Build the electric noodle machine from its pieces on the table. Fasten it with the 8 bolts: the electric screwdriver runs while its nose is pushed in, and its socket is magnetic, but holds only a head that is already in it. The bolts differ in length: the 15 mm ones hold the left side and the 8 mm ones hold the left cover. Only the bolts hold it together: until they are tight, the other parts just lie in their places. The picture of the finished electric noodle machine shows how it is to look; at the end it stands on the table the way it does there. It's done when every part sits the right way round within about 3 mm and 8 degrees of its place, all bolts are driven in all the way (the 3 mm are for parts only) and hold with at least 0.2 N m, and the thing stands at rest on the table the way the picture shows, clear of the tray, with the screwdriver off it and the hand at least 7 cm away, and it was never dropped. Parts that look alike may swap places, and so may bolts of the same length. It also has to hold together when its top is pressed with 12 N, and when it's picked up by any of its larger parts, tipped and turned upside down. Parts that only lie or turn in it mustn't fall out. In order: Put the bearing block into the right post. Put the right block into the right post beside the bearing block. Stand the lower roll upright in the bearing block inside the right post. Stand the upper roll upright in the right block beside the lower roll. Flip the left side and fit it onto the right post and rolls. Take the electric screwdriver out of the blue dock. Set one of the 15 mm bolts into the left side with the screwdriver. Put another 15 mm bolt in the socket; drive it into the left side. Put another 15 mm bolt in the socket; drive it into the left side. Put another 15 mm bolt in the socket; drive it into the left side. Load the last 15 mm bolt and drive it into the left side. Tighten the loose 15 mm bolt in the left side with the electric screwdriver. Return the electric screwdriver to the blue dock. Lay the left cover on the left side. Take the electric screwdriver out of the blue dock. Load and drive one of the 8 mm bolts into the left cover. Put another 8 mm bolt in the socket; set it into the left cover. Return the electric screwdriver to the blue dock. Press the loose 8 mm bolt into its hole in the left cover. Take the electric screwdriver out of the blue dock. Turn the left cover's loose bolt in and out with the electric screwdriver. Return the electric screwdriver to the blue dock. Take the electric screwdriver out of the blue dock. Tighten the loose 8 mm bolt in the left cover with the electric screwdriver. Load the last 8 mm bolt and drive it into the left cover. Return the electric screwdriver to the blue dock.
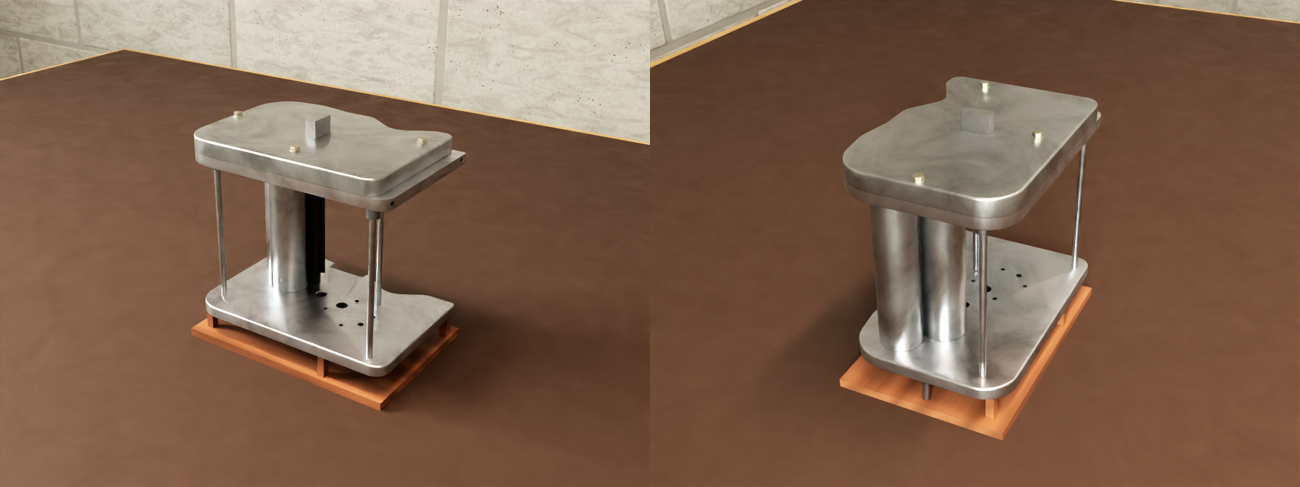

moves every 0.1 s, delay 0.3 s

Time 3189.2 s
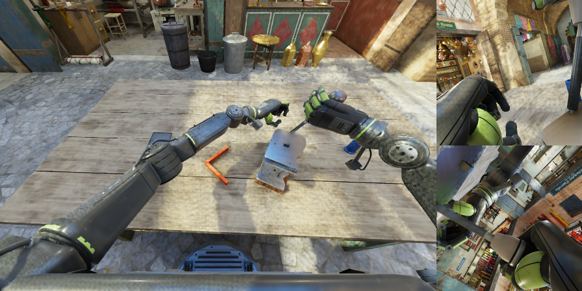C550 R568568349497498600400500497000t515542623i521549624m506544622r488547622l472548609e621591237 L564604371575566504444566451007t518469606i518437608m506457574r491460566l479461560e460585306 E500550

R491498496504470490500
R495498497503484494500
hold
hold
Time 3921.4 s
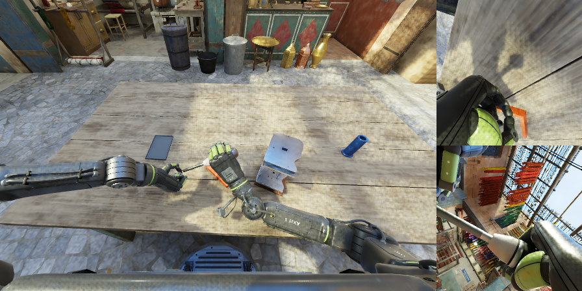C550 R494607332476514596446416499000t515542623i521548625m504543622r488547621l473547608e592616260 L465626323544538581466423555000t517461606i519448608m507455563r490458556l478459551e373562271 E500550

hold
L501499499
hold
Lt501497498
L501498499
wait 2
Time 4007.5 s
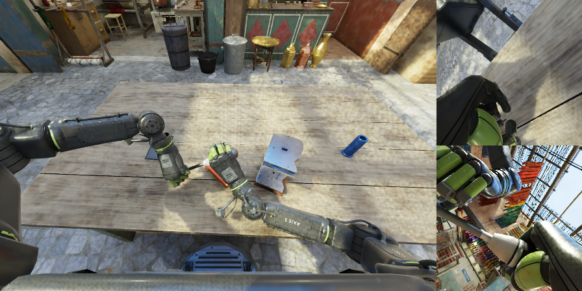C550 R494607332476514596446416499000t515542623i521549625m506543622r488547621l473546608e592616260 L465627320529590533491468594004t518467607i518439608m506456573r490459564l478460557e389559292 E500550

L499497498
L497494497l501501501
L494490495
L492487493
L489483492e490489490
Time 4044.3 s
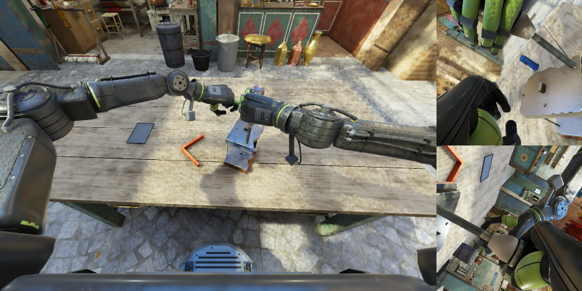C550 R522572352504526596400506503000t515542623i521549625m506543622r488547621l473546607e615552282 L507592368530590531406534494005t518467607i518439608m506456574r490460566l479461560e410546308 E500550

hold
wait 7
R499499499
hold
Rl498499500
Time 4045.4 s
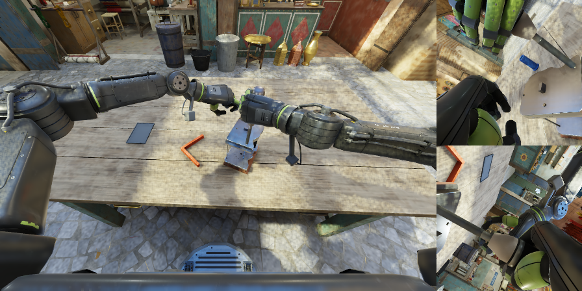C550 R522572352504526596400506503000t515542623i521549625m506543622r488547621l473546607e616552282 L507592368530590531406534494005t518467607i518439608m506456574r490460566l479461560e410546308 E500550

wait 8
R498500501l499498500
R497500502
hold
hold
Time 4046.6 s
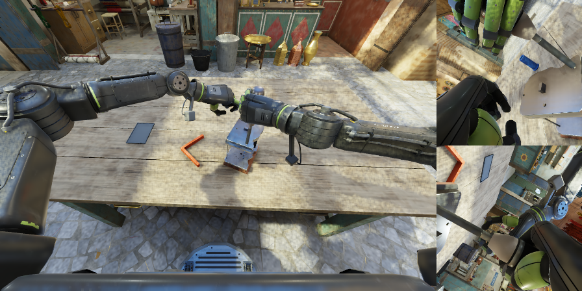C550 R522572352504526596400506503000t515542623i521549625m506543622r488547621l473547608e616552282 L507592368530590531406534494005t518467607i518439608m506456574r490460566l479461560e410546308 E500550

R499499495
R500499492
R500499493
R500499496 L500499498
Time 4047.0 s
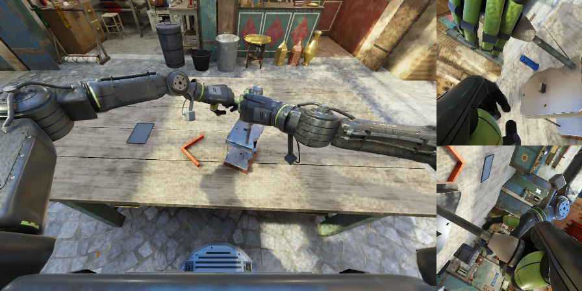C550 R522572353504527596400506503000t515542623i521549625m506543622r488547621l472547608e615552283 L507592368530590532406534494005t518467607i518439608m506456574r490460566l479461560e410546308 E500550

R503499499
R506499501
hold
R501499500
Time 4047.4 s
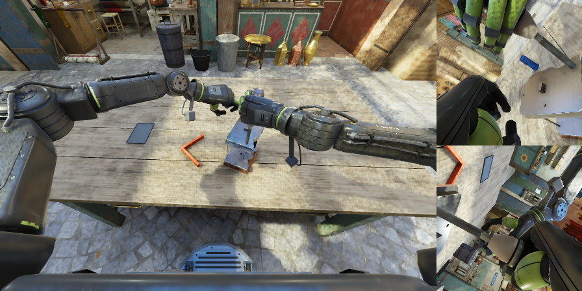C550 R522572351504526596400506503000t515542623i521549625m506543622r488547621l473546608e616552282 L507592368530590531406534494005t518467607i518439608m506456574r490460566l479461560e410546308 E500550

R498499500
R495499499
hold
hold
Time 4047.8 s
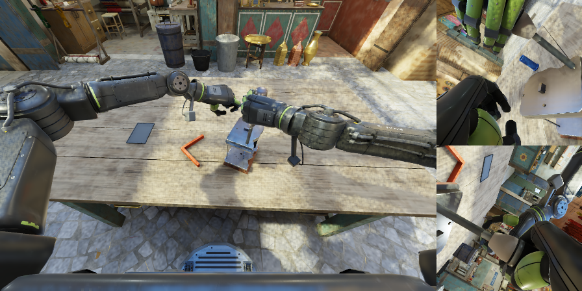C550 R524572352504526596400505503000t516542623i521549625m506543622r488547621l473546608e617552280 L507592368530590532406534495005t518467607i518439608m506456574r490460566l479461560e410546308 E500550

hold
hold
hold
R499499499
hold
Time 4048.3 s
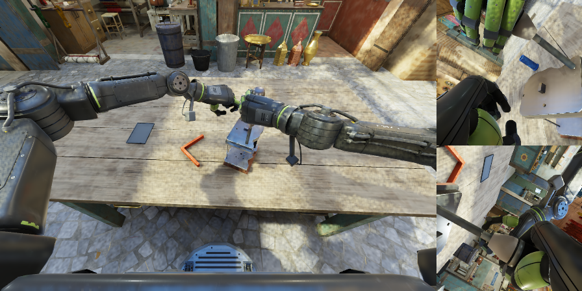C550 R522572352504526596400506503000t515542623i521549625m506543622r488547621l473546608e616552282 L507592368530590532406534494005t518467607i518439608m506456574r490460566l479461560e410546308 E500550

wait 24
Rl499498499
hold
hold
hold
hold
hold
hold
Rl499499500
hold
hold
hold
hold
hold
hold
hold
hold
hold
hold
hold
hold
hold
hold
hold
hold
hold
hold
hold
hold
hold
Rl499499500
hold
hold
hold
hold
hold
hold
hold
hold
hold
hold
hold
hold
hold
hold
hold
hold
Rl499498499
hold
hold
hold
hold
hold
hold
hold
hold
hold
hold
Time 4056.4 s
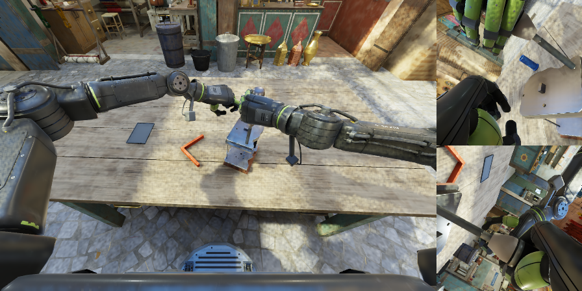C550 R522572352504526596400506503000t515542623i521549625m506543622r488547621l473546607e616552282 L507592368530590532406534494005t518467607i518439608m506456574r490460566l479461560e410546308 E500550

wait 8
Rl498499500
hold
hold
R499500499
R499501499
R499502499
R500503499
hold
R500502499
hold
R500502499
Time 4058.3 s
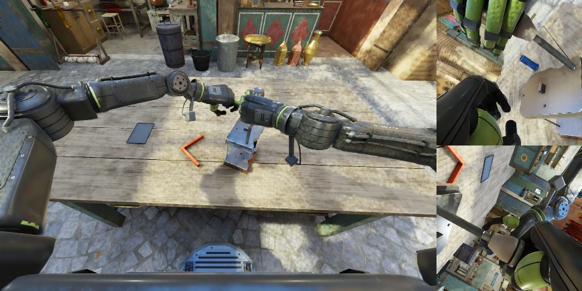C550 R522573352504526596400506503000t515542623i521549625m506543622r488547621l473546608e616552282 L507592368530590532406534494005t518467607i518439608m506456574r490460566l479461560e410546308 E500550

hold
hold
hold
hold
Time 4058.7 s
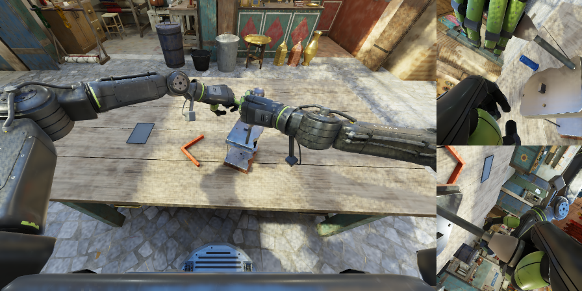C550 R522573352504527596400506503000t515542623i521549625m506543622r488547621l473546608e616553282 L507592368530590532406534494005t518467607i518439608m506456574r490460566l479461560e410546308 E500550

Rl499498499
hold
hold
hold
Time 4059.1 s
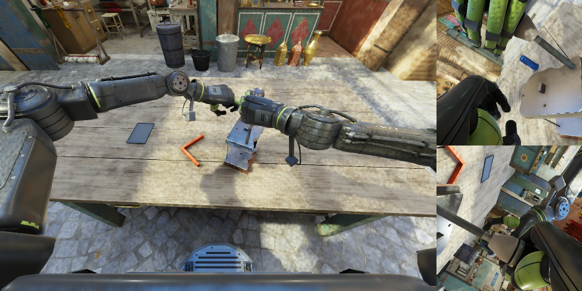C550 R522573352504527596400506503000t515542623i521549625m506543622r488547621l473546608e616553282 L507592368530590532406534494005t518467607i518439608m506456574r490460566l479461560e410546308 E500550

hold
hold
hold
hold
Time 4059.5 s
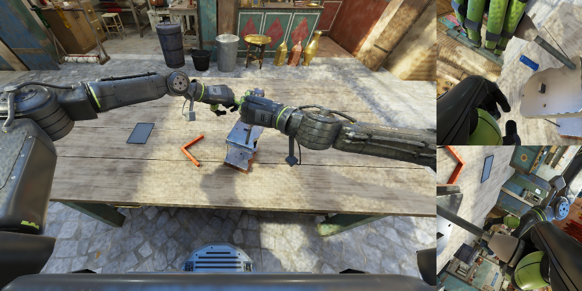C550 R522573352504527596400506503000t515542623i521549625m506543622r488547621l473546607e616553282 L507592368530590532406534495005t518467607i518439608m506456574r490460566l479461560e410546308 E500550

hold
hold
R499499499
R499498499
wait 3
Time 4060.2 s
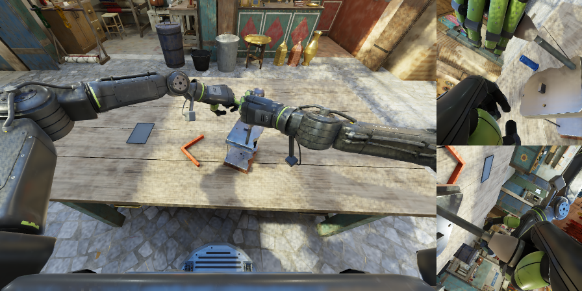C550 R522573352504527596400506503000t515542623i521549625m506543622r488547621l473546607e616553282 L507592368530590532406534494005t518467607i518439608m506456574r490460566l479461560e410546308 E500550

hold
hold
hold
hold
hold
hold
Rl498499500
hold
hold
hold
hold
hold
Rl499498500
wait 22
Rt500523490
hold
hold
hold
hold
Rl500498499
hold
hold
Rl499499500
Ri497478488
hold
Ri497479489
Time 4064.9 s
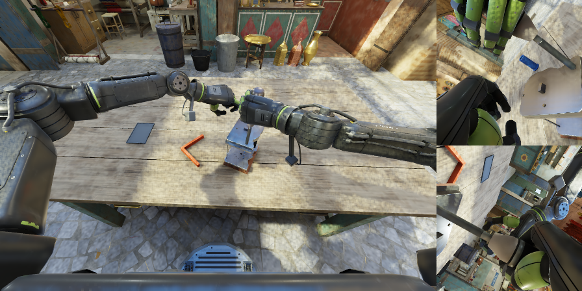C550 R522573352504527596400506503000t515542623i521549625m506543622r488547621l473546607e616552282 L507592368530590532406534494005t518467607i518439608m506456574r490460566l479461560e410546308 E500550

hold
Ri497480490
hold
Rt501523490i497479489
hold
Ri497478488
hold
Ri497479489
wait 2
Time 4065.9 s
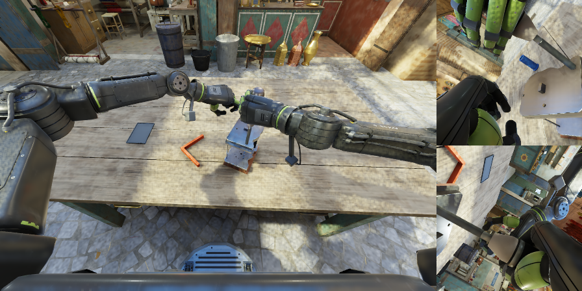C550 R522573352504527596400506503000t515542623i521549625m506543622r488547621l473546608e616552282 L507592368530590532406534494005t518467607i518439608m506456574r490460566l479461560e410546308 E500550

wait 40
R500500498
hold
R499501499
Rt502523490
R499501500
hold
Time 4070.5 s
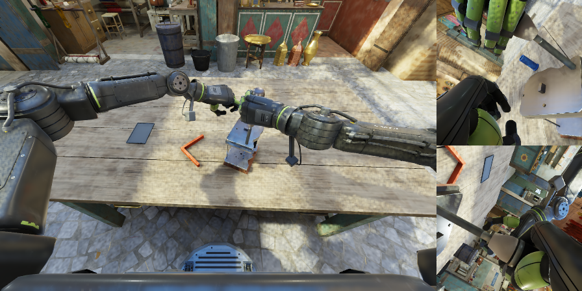C550 R522573352504527596400506503000t515542623i522549625m506543622r488547621l473546608e616553282 L507592368530590532406534494005t518467607i518439608m506456574r490460566l479461560e410546308 E500550

R499501499
hold
R499501498499500500500
hold
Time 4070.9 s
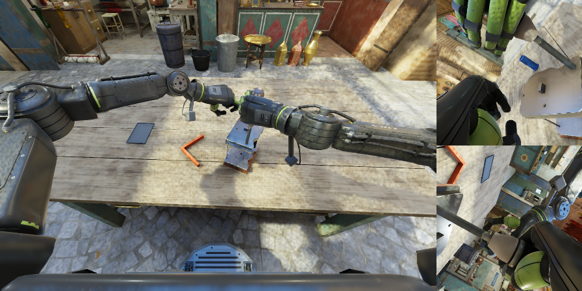C550 R522573352504527596400506503000t516542623i522549625m506543622r488547621l473546608e616553282 L507592368530590532406534494005t518467607i518439608m506456574r490460566l479461560e410546308 E500550

R500501498499500500500
R500501498499500500500
R500501497499500500500l500498499
R499501497498500500500
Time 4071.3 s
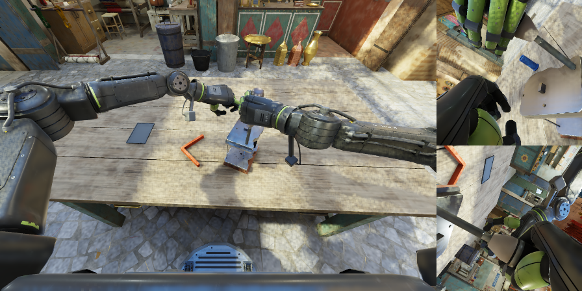C550 R522573352504528596400506503000t516542623i522549625m506543622r488547621l473546608e615552282 L507592368530590532406534494005t518467607i518439608m506456574r490460566l479461560e410546308 E500550

hold
R499501498498500500500i497478488l499499500
R499502497
hold
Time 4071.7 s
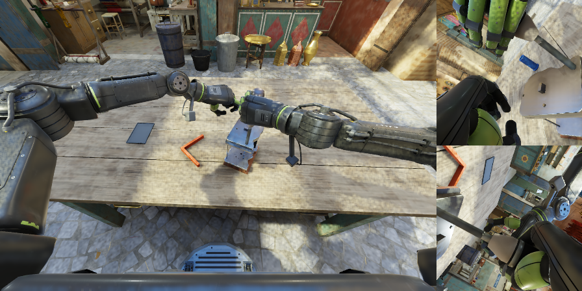C550 R522573352504529596400506503000t516542623i522549625m506543622r488547621l474545607e616552282 L507592368530590531406534495005t518467607i518439608m506456574r490460566l479461560e410546308 E500550

hold
hold
hold
R499501497
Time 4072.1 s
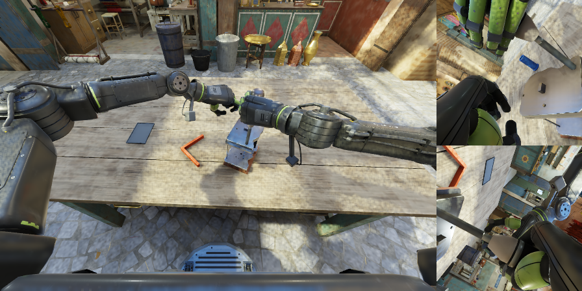C550 R522574352504530595400506503000t515542623i521549625m506543622r488547621l473546607e616552282 L507592368530590532406534494005t518467607i518439608m506456574r490460566l479461560e410546308 E500550

hold
R499502497l499499500
hold
hold
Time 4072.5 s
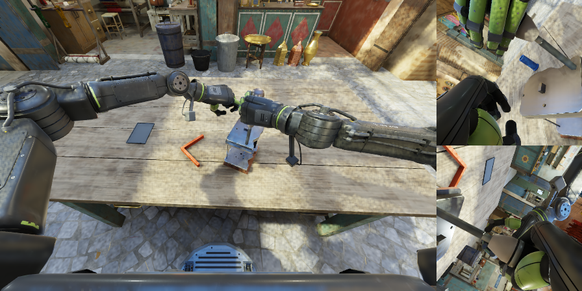C550 R522574352504529595400506503000t515542623i521549625m506543622r488547621l473546607e616552282 L507592368530590532406534494005t518467607i518439608m506456574r490460566l479461560e410546308 E500550

R499502497498500500500
hold
hold
hold
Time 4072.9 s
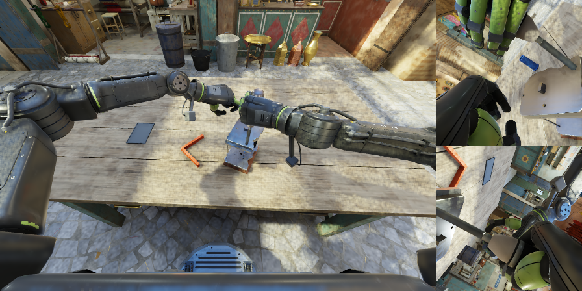C550 R522574352504529595400506503000t515542623i521549625m506543622r488547621l473546608e616552282 L507592368530590532406534494005t518467607i518439608m506456574r490460566l479461560e410546308 E500550

hold
hold
hold
hold
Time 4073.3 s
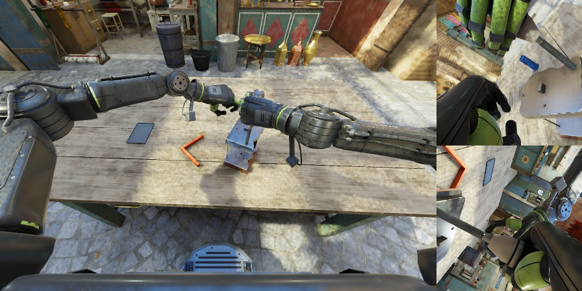C550 R522574352504530595400506503000t515541623i521549625m506543622r488547621l473546608e616552282 L507592368530590532406534494005t518467607i518439608m506456574r490460566l479461560e410546308 E500550

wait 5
R499500498
R499498498501500500500
R499497499502500500500
R499496500502500500500
R499496500502500500500
hold
hold
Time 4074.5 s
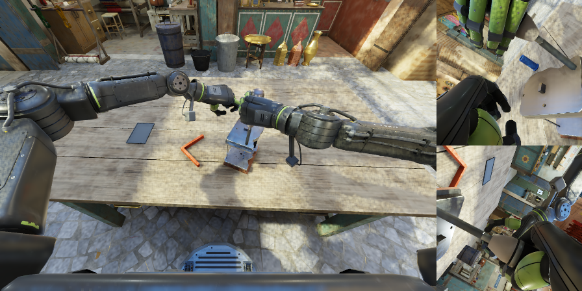C550 R522574352505529596400506503000t515541623i521549625m506543622r488547621l473546608e616552282 L507592368530590532406534495005t518467607i518439608m506456574r490460566l479461560e410546308 E500550

hold
hold
Rl498499500
hold
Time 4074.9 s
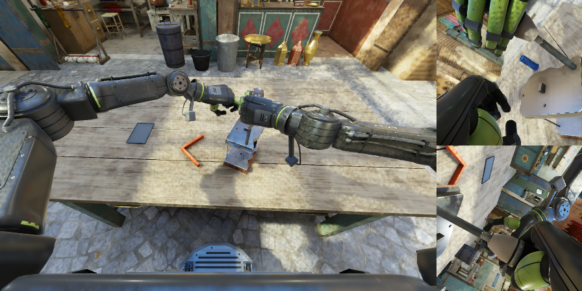C550 R522573352504527596400506503000t516541623i521549625m506543622r488547621l473546608e615552282 L507592368530590531406534494005t518467607i518439608m506456574r490460566l479461560e410546308 E500550

hold
hold
Rl499498499
R500498499500500500500
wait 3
L499499499
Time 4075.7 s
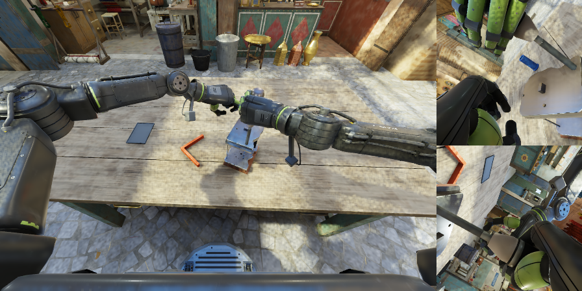C550 R522573352505527596400506503000t516542623i521549625m506543622r488547621l473546608e616553282 L507592368530590532406534494005t518467607i518439608m506456574r490460566l479461560e410546308 E500550

hold
hold
hold
hold
hold
hold
hold
hold
hold
Rt501524490
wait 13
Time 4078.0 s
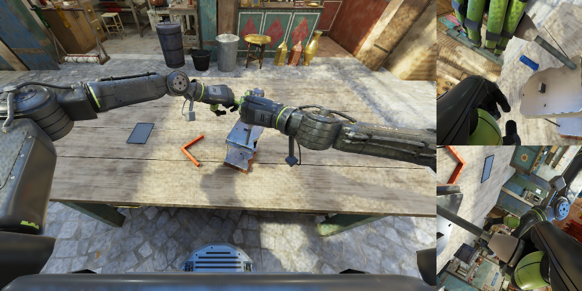C550 R522573352505527596400506503000t515542623i521549625m506543622r488547621l473546608e616553282 L507592368530590531406534494005t518467607i518439608m506456574r490460566l479461560e410546308 E500550

hold
hold
hold
hold
hold
hold
hold
hold
hold
Ri497479489
hold
hold
hold
hold
hold
Rl499498500
hold
hold
Rl500498499
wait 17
Rl499499500
hold
hold
hold
hold
hold
hold
hold
hold
hold
hold
hold
Rt502524489
hold
hold
Rt501523490
Rl500498499
hold
hold
hold
hold
hold
Rl499499500
hold
Rt502523490
R499497499
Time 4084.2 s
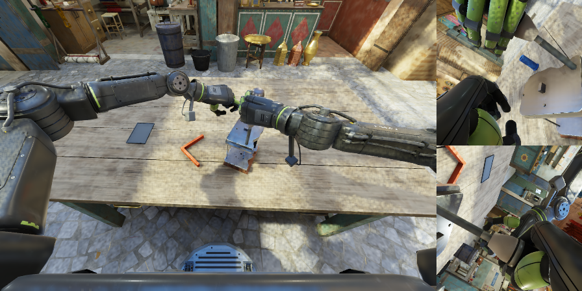C550 R522573352505527596400506503000t516542623i522549625m506543622r488547621l474545607e616553282 L507592368530590532406534494005t518467607i518439608m506456574r490460566l479461560e410546308 E500550

R499494499
R500490499
R500487498
R499485498
R499486499
R499490499
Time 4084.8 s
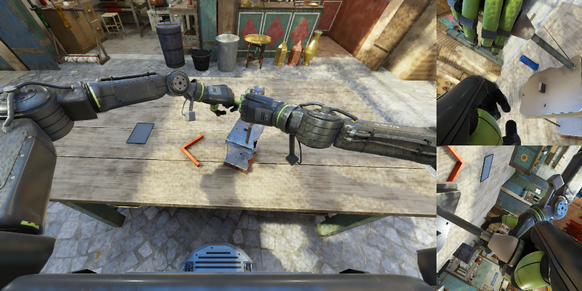C550 R522571352505526596400506503000t516542623i522549625m506543622r488547621l473546608e616552282 L507592368530590531406534494005t518467607i518439608m506456574r490460566l479461560e410546308 E500550

R499495499
R499497499
hold
hold
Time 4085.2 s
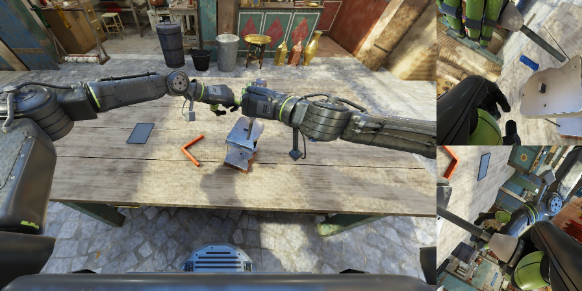C550 R522567352504527596400506503000t516542623i522549625m506543622r488547621l473546608e616549282 L507592368530590532406534494005t518467607i518439608m506456574r490460566l479461560e410546308 E500550

hold
hold
hold
hold
hold
hold
hold
hold
hold
hold
hold
hold
Ri496478488
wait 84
Ri496477488
hold
hold
hold
hold
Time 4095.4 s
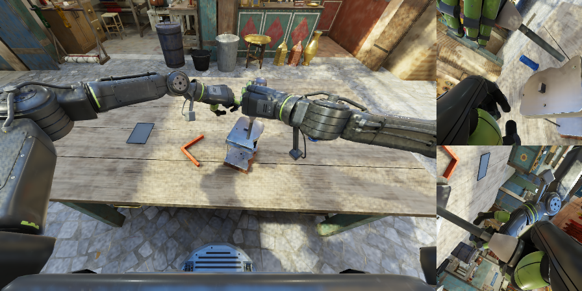C550 R522566352504527596400506503000t516542623i522549625m506543622r488547621l473546608e616549282 L507592368530590532406534494005t518467607i518439608m506456574r490460566l479461560e410546308 E500550

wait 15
R500498499 L498498498500499500500
R505498501i496476487 L495495497499497500500
R512497504500501500500 L490492495499495500500
R522497508500502500500 L484486492498492501500
R530496510 L478481490497489502500
R537495511499503500500e514494475 L472476490496485502500
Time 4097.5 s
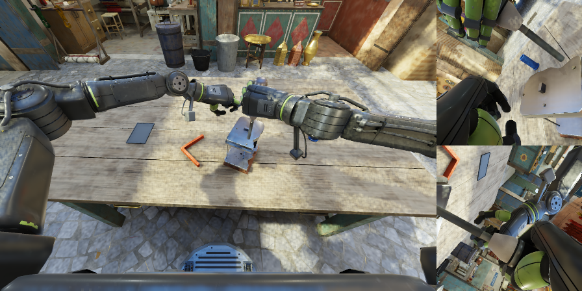C550 R523566353505527596400506503000t516542623i522549625m506543622r488547621l473546608e616548281 L506591368530590531406534493005t518467607i518439608m506456574r490460566l479461560e409545308 E500550

R541495512499504500500 L467474489495483502500e491445475
R542494513500504500500 L466473487494482502500
R542493514500503500500 L468471486494483502500e495451471
R542496515499503500500 L467474487494483503500e489472473
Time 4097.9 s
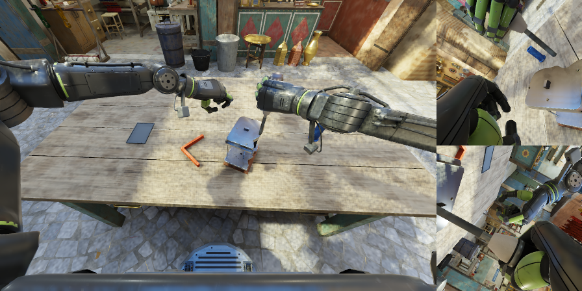C550 R536565357508527596400506506000t516542623i522549625m506543622r488547621l473546608e621547272 L497584365523592532408531476005t518467607i518439608m506456574r490460566l479461560e404530302 E500550

R542493515500504500500 L467473489494482503500e482487476
R542495514500504500500 L466475488494482502500e479495478
R543498513499504500500 L465479487495482502500e478501480
R543502513499503500500 L466485486495483502500e479506483
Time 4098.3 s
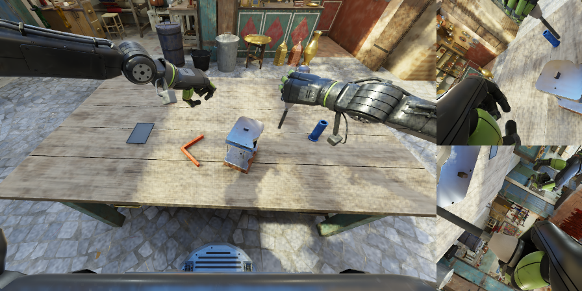C550 R555563364512526596401506511000t516542623i522549625m506543622r488547621l473546608e626545263 L483573360512595529416526451005t518467607i518439608m506456574r490460566l479461560e400510289 E500550

R541505513500503500500 L467491487494483501500e480510485
R541509513500504500500 L467498489494482500500
R541512512500504500500 L467503489494482499500e483510487
R542512513500503500500 L467507488494483498500
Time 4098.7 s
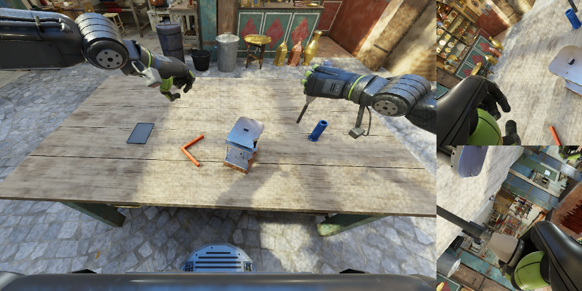C550 R574563370517527595401505516000t516542623i522549625m506543622r488547621l473546608e628544257 L468565354503597524432519430005t518467607i518439608m506456574r490460566l479461560e390510280 E500550

R542512514500503499500 L466509487494483498500e482515486
R541513514499503499500 L466510487495483499500e483519488
R540512514500503500500 L466511488495483499500
R541511514500503500500 L466511487494483498500
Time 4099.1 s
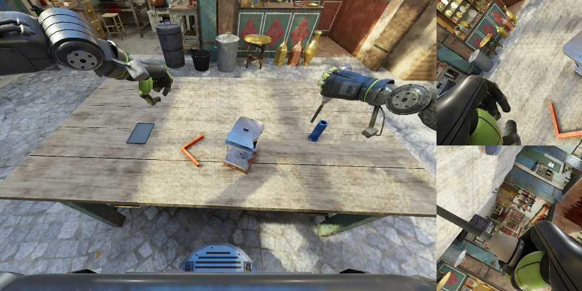C550 R592569376522526594403505522000t516542623i522549625m506543622r488547621l473546608e628547255 L454566350500599515453513413005t518467607i518439608m506456574r490460566l479461560e382515274 E500550

R540512513500503500500 L467511486494483498500
R536510511500503500500e496515512 L470509487495484499500e489515488
R529508509500503500500 L475508488496487499500
R520506507 L481506491497491500500
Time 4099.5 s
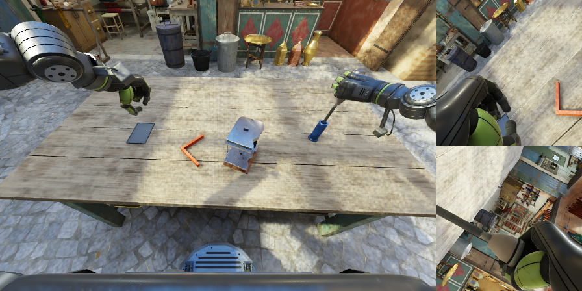C550 R611575383527527593404505526000t516542623i522549625m506543622r488547621l473546608e627552258 L440570344500600507477507403005t518467607i518439608m506456574r490460566l479461560e375522268 E500550

R512502504 L487503495498495500500
R505500501e498506503 L493501497499497500500
R501498499499501500500
hold
